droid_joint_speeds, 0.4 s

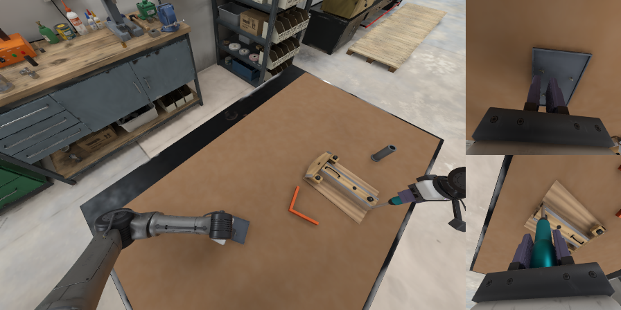R joints 62 92 -79 96 90 -72 3, 374 -621 219, 2 1 -100, -1 100 1, 34. L joints 41 25 -90 118 41 -93 -21, 280 37 41, 0 0 -100, 92 -40 0, 14. Torso joints 391. Base. Head 0 60. Camera 227 0 764, 50 0 -87, 0 -100 0

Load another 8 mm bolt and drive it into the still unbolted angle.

[0.00, 0.00, 0.00, 0.01, 0.00, -0.01, 0.00, 1.00, 0.00, 0.00, 0.00, 0.00, 0.00, 0.00, 0.00, 0.85, 0.000, 0.000, 0.000, 0.000, 0.00, 0.00]
